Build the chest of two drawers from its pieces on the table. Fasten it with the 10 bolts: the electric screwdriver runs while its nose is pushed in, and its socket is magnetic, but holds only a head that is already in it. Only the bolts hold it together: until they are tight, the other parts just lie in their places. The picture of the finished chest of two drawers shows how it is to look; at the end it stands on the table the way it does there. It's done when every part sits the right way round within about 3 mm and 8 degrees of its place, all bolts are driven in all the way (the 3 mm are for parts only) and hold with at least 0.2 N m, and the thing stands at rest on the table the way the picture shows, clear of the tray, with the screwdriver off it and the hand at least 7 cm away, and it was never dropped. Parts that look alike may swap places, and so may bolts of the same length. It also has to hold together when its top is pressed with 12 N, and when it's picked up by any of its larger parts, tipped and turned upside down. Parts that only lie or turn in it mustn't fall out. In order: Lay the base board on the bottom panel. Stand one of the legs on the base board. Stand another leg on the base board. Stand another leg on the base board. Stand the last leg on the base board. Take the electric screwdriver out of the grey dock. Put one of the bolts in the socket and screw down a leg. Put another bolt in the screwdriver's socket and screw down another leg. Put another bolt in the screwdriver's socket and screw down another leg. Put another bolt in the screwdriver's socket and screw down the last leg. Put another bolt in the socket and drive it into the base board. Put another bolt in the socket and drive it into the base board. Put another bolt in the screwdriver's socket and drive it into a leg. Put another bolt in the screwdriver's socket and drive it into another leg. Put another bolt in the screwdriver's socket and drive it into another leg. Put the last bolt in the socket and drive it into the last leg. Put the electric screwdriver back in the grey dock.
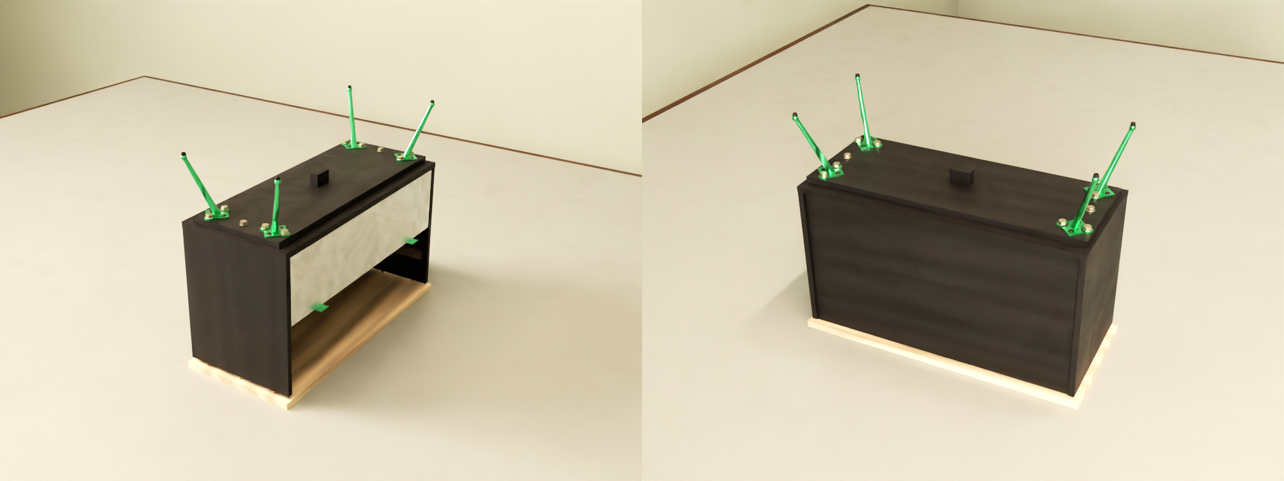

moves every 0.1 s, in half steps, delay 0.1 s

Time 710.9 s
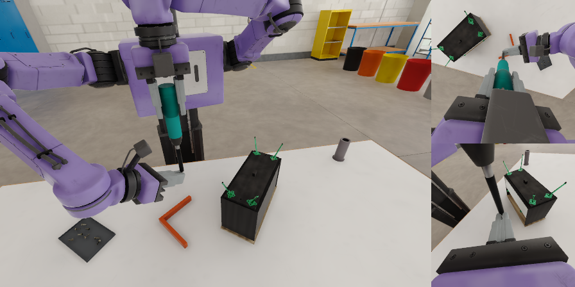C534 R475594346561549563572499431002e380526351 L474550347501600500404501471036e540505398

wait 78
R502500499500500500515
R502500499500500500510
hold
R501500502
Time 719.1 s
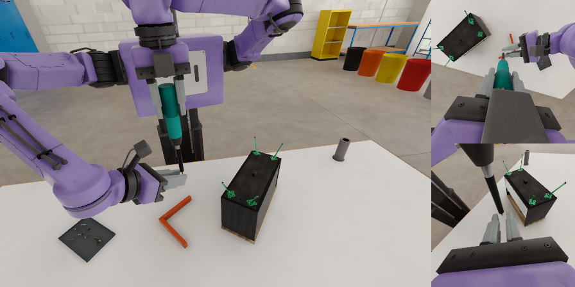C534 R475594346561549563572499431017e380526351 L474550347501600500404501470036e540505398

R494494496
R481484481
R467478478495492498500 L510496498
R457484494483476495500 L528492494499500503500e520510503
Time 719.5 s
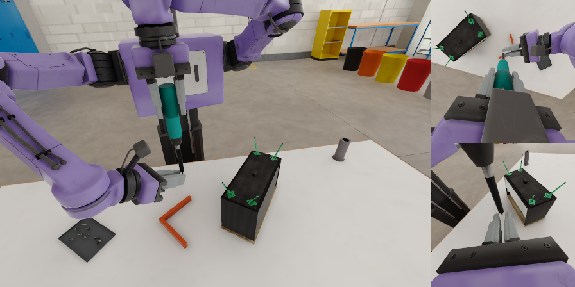C534 R474594345561549563572499431012e379526352 L474550347501600500404501470036e540505398

R454494521470458494500 L553490487
R454502544461446491500 L579488482
R454506555455438488500e485480512 L601488479e562514518
R455510559454434489500 L615492476
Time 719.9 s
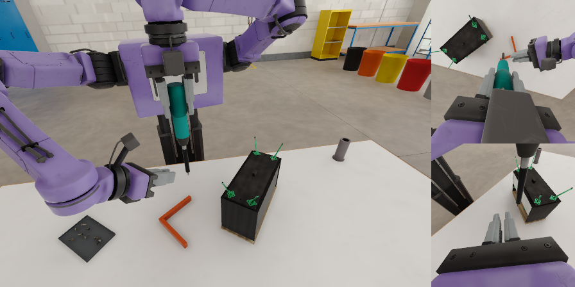C534 R467592346552555566582489444012e377524353 L480549345500600500404500471036e545506399

R456512556453430487500 L620496474
R459514551455430488500 L625498474e563520526
R462514543457428488500 L625504474
R465512538460428489500e499488504 L623520477
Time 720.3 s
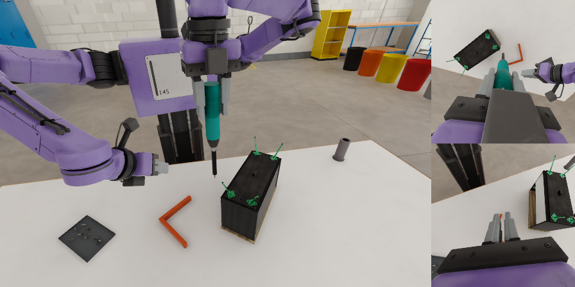C534 R460594355532569565595473482012e375521355 L498548341500600499404500470036e555509402

R469512532462426488500 L603542480501500497500
R473514527464426488500 L569568486e541548507
R478516521466426487500 L535580492
R482514515466424489500 L511578496
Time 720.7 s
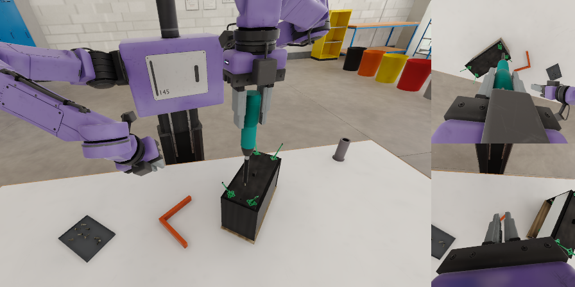C534 R455596361513581557591468525012e375519356 L516554338501600500404500470036e563514405

R487512511469424490500 L502558499
R492512507469424492500e525490493 L499534503
R497512503471424491500
R500514500472422493500
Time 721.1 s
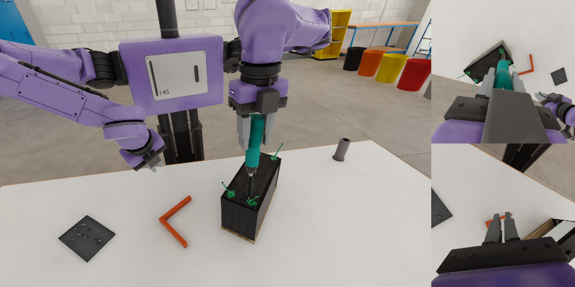C534 R452599363497590544570471565012e379517355 L517564337501600500404501471036e566520405

R507512495472422493500e535498490
R512512491473420495500
R517510489475420496500 L500498500
R523508487476420498500e545500488
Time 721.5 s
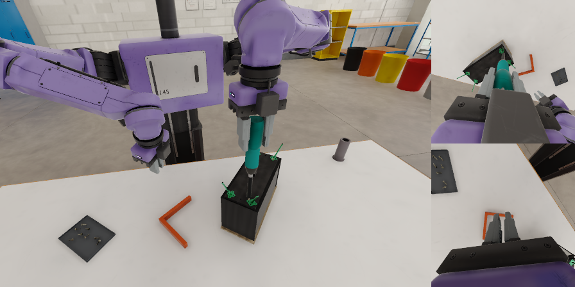C534 R453601362486596526536481591012e384516353 L517565337501600500404501471036e566520405

R531506487476422498500
R537506485474422499500
R543506484475420501500e554504489
R550506484475420502500
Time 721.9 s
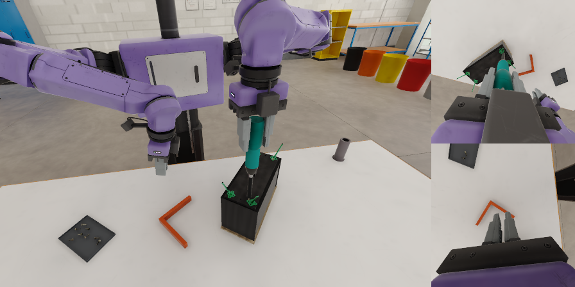C534 R457602360480598505493493600012e391516352 L517565337501600500404501470036e566520405

R556506484475420502500
R562504484476422504500e561510491
R569504484476422504500
R574502486475422507500
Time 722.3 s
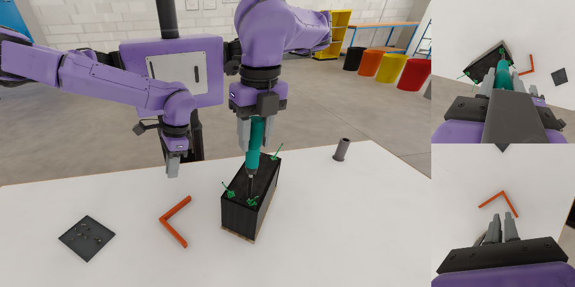C534 R465603357481597484452505588012e400517350 L517565337501600500404501470036e566520405

R582500485473422508500e569516496
R587500488474422509500
R593498488472422510503
R598500490472422510500e569526503
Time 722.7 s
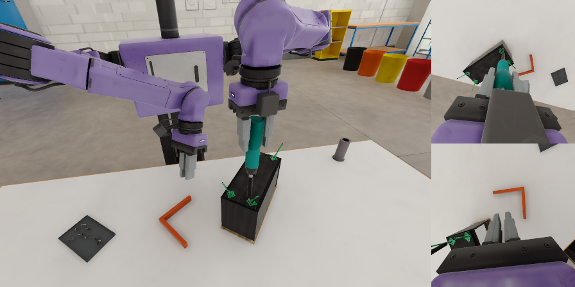C534 R477604354488593464420512559012e411519349 L517565337501600500404501470036e566520405

R605498490470422511496
R610498492468424512500
R616496497466424512496e571530513
R621496501464426511500
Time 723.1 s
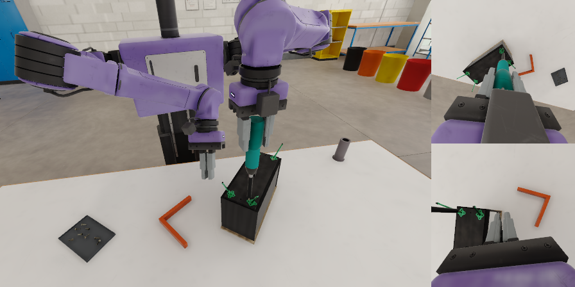C534 R493604352501585448402512519008e422523350 L517565337501600500404501470036e566520405

R621496505464428511495e566534517
R611498507467434510500
R593506505474444509500
R568518499481460505500
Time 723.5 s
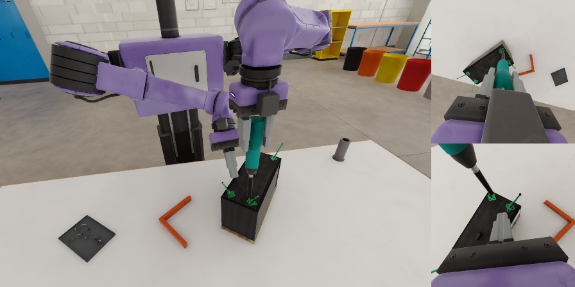C534 R511603352518575437403505478000e433527353 L517565337501600500404501470036e566520405

R542528493486474503500e521530505
R522534490
R509532488
hold
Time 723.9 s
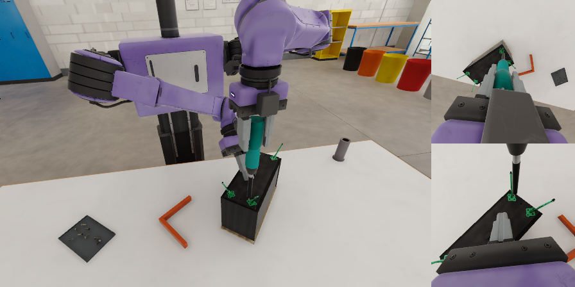C534 R521607352528570434408499460000e438531354 L517565337501600500404501470036e566520405

hold
hold
hold
hold
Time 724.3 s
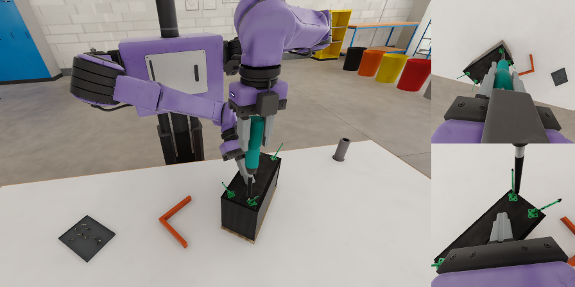C534 R521608351529569434409499460000e438533354 L517565337501600500404501470036e566520405

hold
hold
hold
hold
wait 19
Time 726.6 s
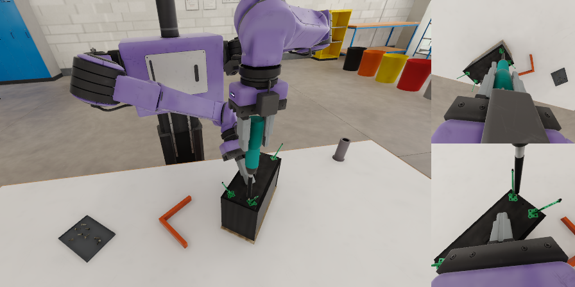C534 R521608351529569434409499459000e438533354 L517565337501600500404501470036e566520405

hold
hold
hold
hold
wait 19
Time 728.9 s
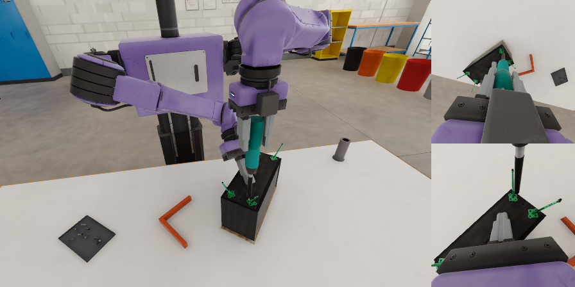C534 R521608351529569434409499460000e438533354 L517565337501600500404501470036e566520405

L501500502
L499506504
L499512509
L498514507
L499510504
L500506500e502512499
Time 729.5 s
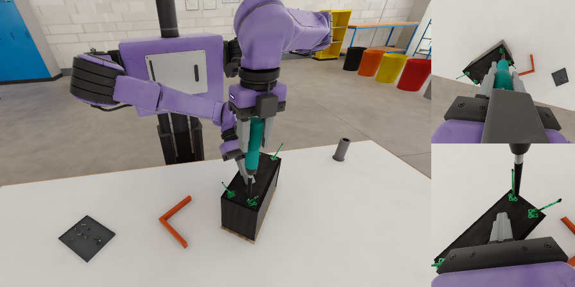C534 R521608351529569434409499460000e438533354 L517567338501600500404501470036e567521405

hold
L503500501
L501498504
L497498503
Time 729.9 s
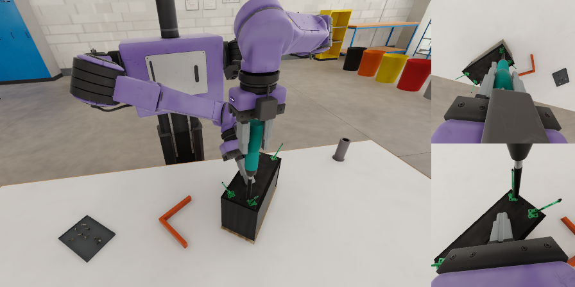C534 R521608351529569434409500460000e438533354 L517568338501600500404501470036e567522405

L496498501
L499500498
L501500497
L502500499501500502500
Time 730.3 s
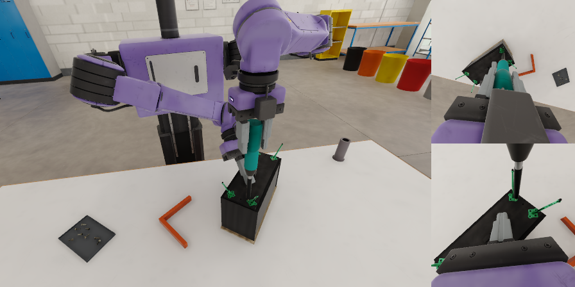C534 R521608351529569434409499460000e438533354 L517568339501600500404501470036e567522405

hold
hold
L500498500
hold
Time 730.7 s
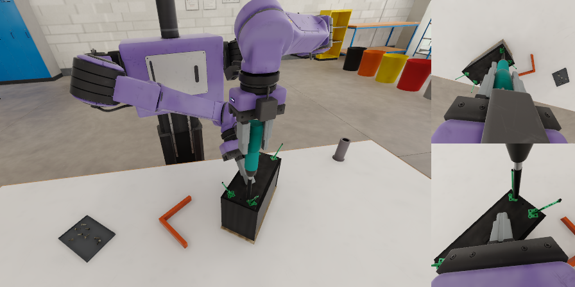C534 R521608351529569434409499460000e438533354 L517568339501600500404501470036e567522405

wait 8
L500500500
L500504500
L500508500
L500510500
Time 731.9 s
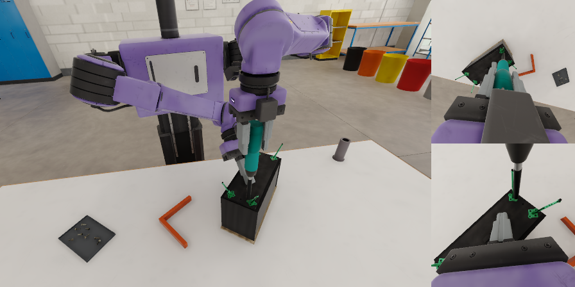C534 R521608351529569434409499460000e438533354 L517568338501600500404501470036e567522405

L500512500
L500512500
L498514501
L497516499
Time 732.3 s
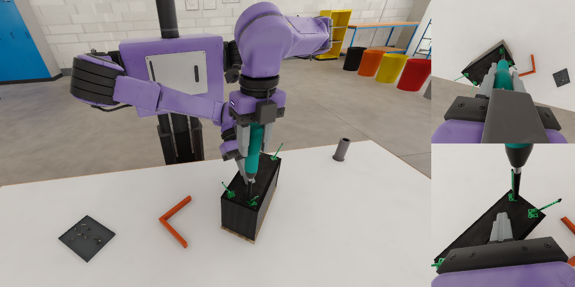C534 R521608351529569434409499460000e438533354 L517570338501600500404501471036e568523405

L499514498
L499512498
L499512498
hold
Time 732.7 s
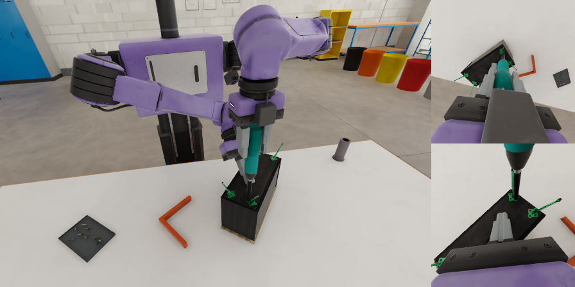C534 R521608351529569434409499460000e438533354 L517570338501600500404501470036e567523405

hold
L499512498
hold
hold
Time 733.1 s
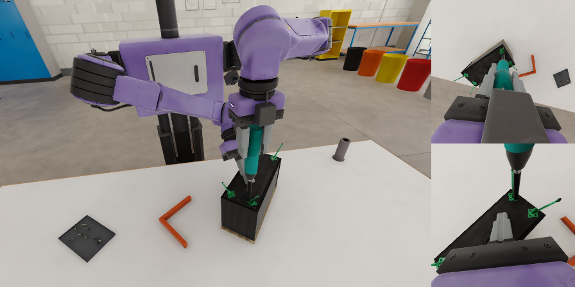C534 R521608351529569434409499460000e438533354 L517571338501600500404501470036e567523405

hold
hold
L497512499
hold
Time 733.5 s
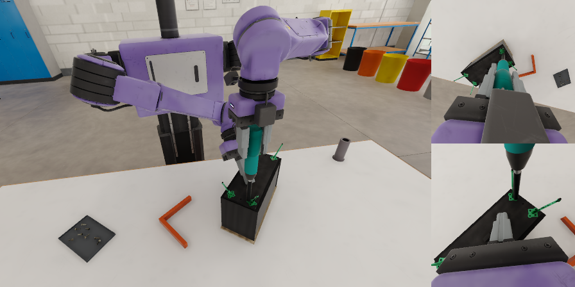C534 R521608351529569434409499460000e438533354 L517571338501600500404501470036e567523405

L499512498
R499506498
L500512500
hold
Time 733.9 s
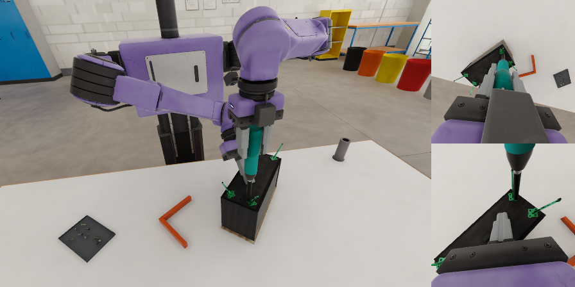C534 R521608351529569434409499460000e438533354 L517571338501600500404501470036e567523405

L499512498
L499512498
hold
hold
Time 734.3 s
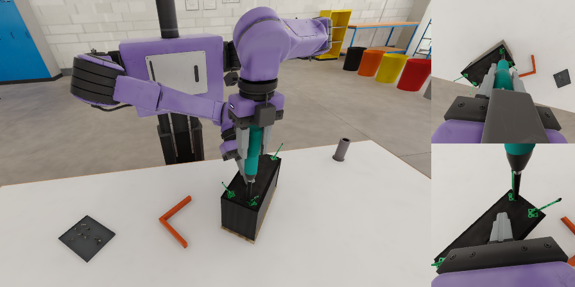C534 R521608351529569434409499460000e438533354 L517571339501600500404501470036e567523405

L500512500
L500514500
hold
hold
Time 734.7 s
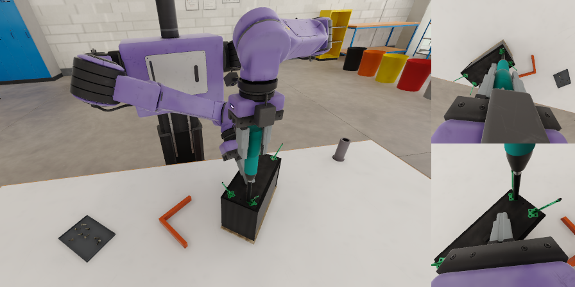C534 R521608351529569434409499460000e438533354 L517571339501600499404501470036e568523405

hold
hold
L499512498
hold
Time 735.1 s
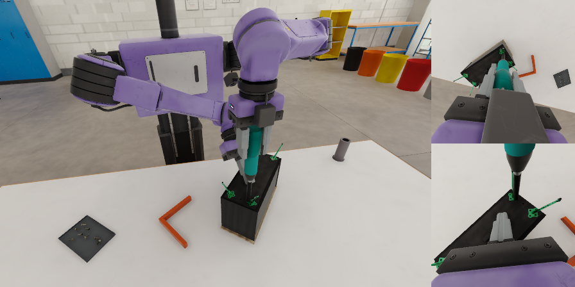C534 R521608351529569434409499460000e438533354 L517571339501600499404501470036e568523405

hold
L499512498
hold
hold
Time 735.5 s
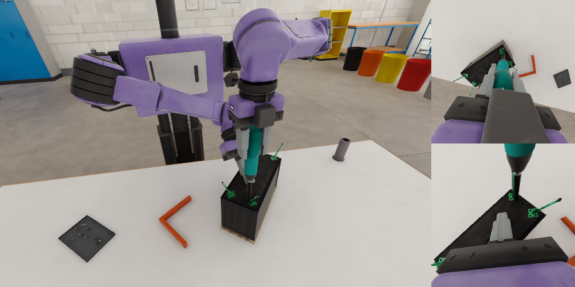C534 R521608351529569434409499460000e438533354 L517571339501600500405501470036e568523405

hold
hold
hold
hold
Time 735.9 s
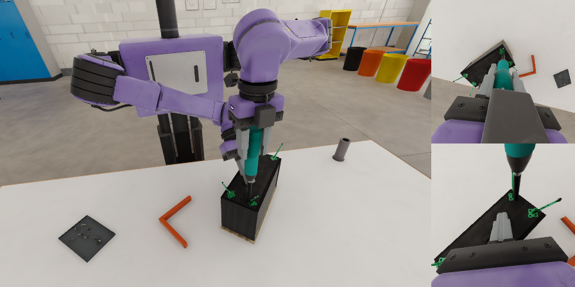C534 R521608351529569434409499460000e438533354 L517572339501600500404501470036e568523405

L499508498
L499498498
L500486500
L500476500e501494502
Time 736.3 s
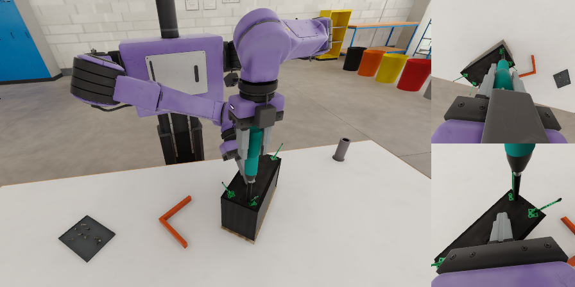C534 R521608351529569434409499460000e438533354 L517571338501600500405501470037e567523405

L500470500
L501460497
L502462493
hold
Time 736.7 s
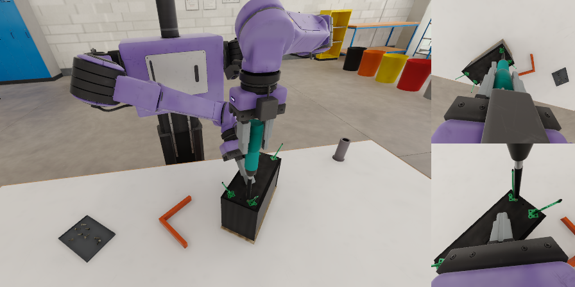C534 R521608351529569434409499460000e438533354 L517567338500600500404500470037e567522405

L500486494
hold
hold
hold
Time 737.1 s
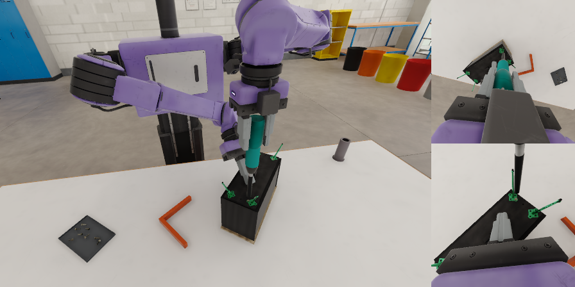C534 R521608351529569434409499460000e438533354 L517565337501600500404501470037e566520405

hold
hold
L500498500
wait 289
R498502501
R498482501
R498456501503502501500e489476498
R493422498
R480404499504506501500e466446495
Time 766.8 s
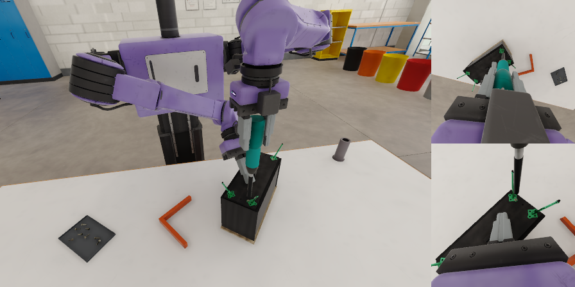C534 R521605351528570434408499460000e437530354 L518565337500600500404500470037e566520405

R442414491510516503500
R402440488519528506500e426448484
R371462483524536506500
R356478484528540507500e400462481
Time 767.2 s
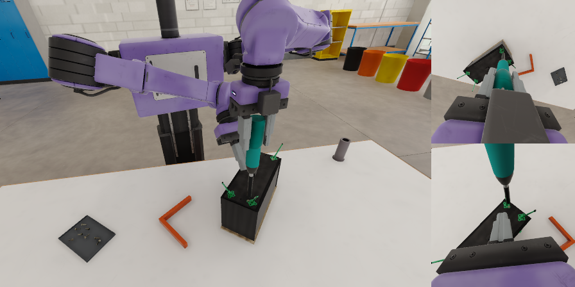C534 R515593350524573436406500465000e431523353 L518565337500600500404500470037e566520405

R350488484528542507500
R348496487530544506500e385476488
R345504488529544504500
R345506488531544504500e368496501
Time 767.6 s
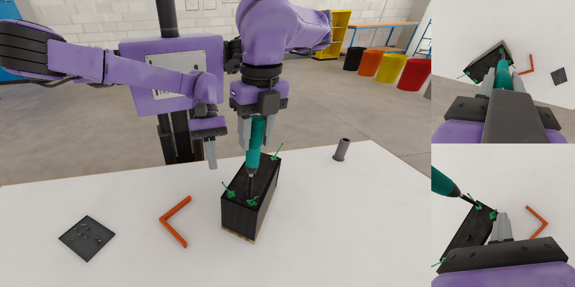C534 R492591347509582444401501486000e414517350 L517565337500600500404500470037e566520405

R347508487530544502500
R349506488532544499500e357510517
R352506490531546497500
R350506490530546495500e347526540
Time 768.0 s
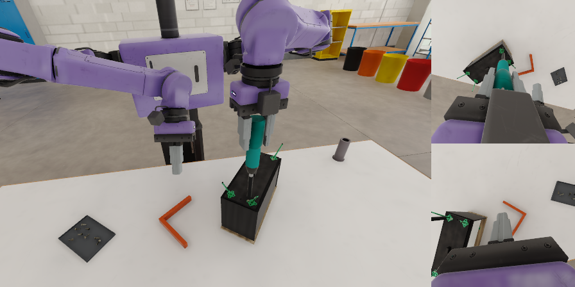C534 R469592345497590457400501509000e393517351 L517565337500600500404500470037e566520405

R351506492530544495500
R353504493530544494500
R355502493529544492500e353554583
R358502494528546490500
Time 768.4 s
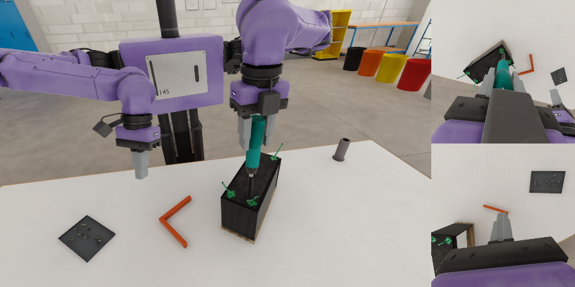C534 R446592344492596473405501532000e368521358 L517565337500600500404500470037e566520405

R359506493528546488500
R361512491527544486500
R366528489525544487500
R371546489522542486500
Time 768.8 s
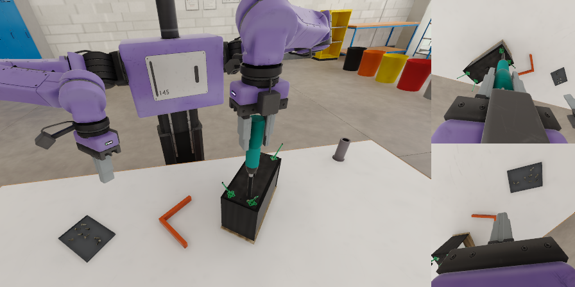C534 R424593342494599489416501554000e348531374 L517565337500600500404500470037e566520405

R378566491521540486500
R387582492517538488514
R407602491514530491509
R431618491510524492516
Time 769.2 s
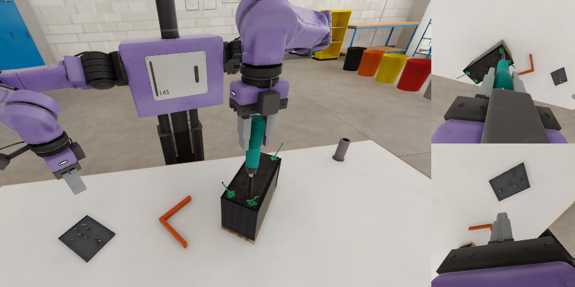C534 R405601340502600501429501571000e337544391 L517565337500600500404500470037e566520405

R458634496
R479640501504508499505
R491636505
R496626506
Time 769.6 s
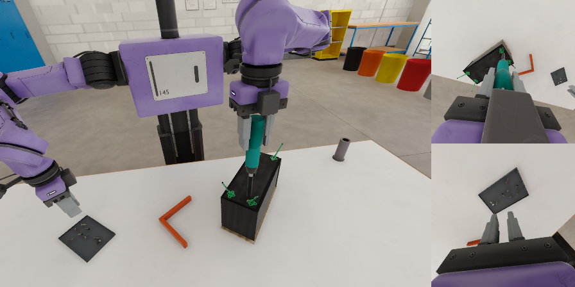C534 R396623339506600506437499578021e336547393 L517565337501600500404501470037e566520405

R498606505
R498584505
R499554503
R499528503497500499500
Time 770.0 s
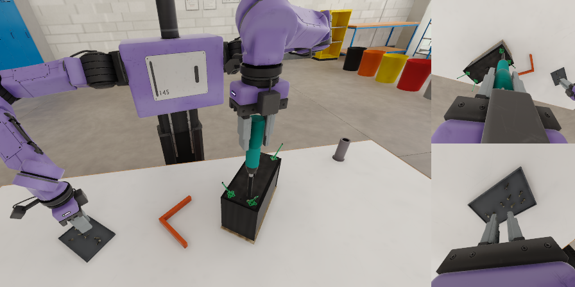C534 R396638340505600506437499578021e338545388 L517565337501600500404501470037e566520405

hold
hold
hold
hold
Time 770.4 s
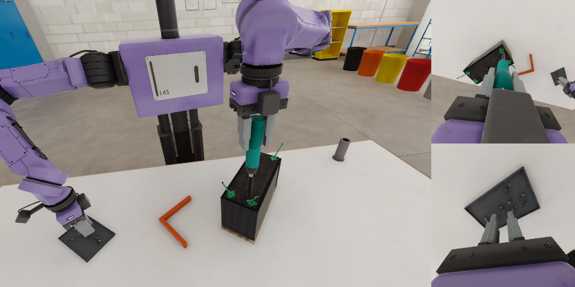C534 R396642340506600505437500578021e339545387 L517565337501600500404501470037e566520405

hold
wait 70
R500502500500498500491
R500510500500492500500
R499518503500488500493
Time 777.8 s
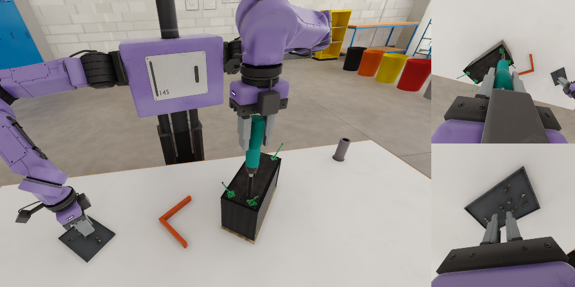C534 R396642340506600505437500578012e339545387 L517565337501600500404501470037e566520405

R499526503500486500500
R499528503500488500500
R500526500
R503520501
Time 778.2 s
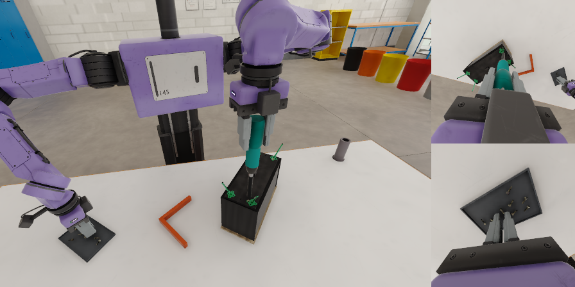C534 R396646340505600506432500573010e340544384 L517565337501600500404501470037e566520405

R503514501
hold
hold
hold
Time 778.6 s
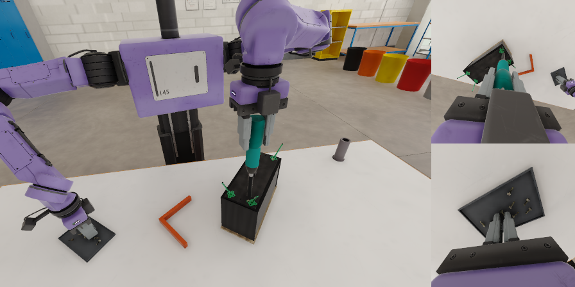C534 R396648340505600505431500572010e341544382 L517564337501600500404500470037e566520405

hold
R501502502500500500490
hold
hold
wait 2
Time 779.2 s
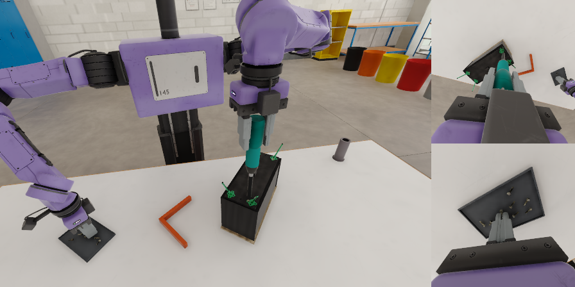C534 R396648340505600505431500572002e341544382 L517565337501600500404501470037e566520405

hold
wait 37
R500494500 L498490501
R498472501 L494470502500502500500
R503452503504506501500 L479452506500506500500
